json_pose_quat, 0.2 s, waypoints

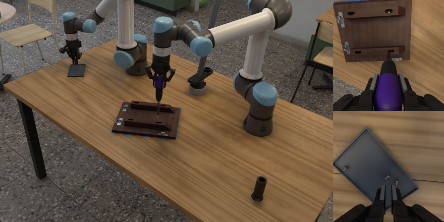R 309 -709 813, 2 4 -100, 7 -100 -4, 8. L 419 66 1032, 2 -2 -100, -49 87 -3, 31. Camera 1465 942 1866, -64 -50 -59, -64 77 4
{"right": {"position": [0.309, -0.709, 0.813], "rotation": [0.019, -0.999, -0.037, -0.010], "gripper": 0.008}, "left": {"position": [0.419, 0.066, 1.032], "rotation": [0.006, -0.256, 0.967, -0.013], "gripper": 0.031}}

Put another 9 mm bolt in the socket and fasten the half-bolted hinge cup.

{"right": {"position": [0.303, -0.720, 0.811], "rotation": [-0.002, -1.000, 0.002, -0.002], "gripper": 0.009}, "left": {"position": [0.419, 0.070, 1.015], "rotation": [0.003, -0.257, 0.966, -0.007], "gripper": 0.021}}
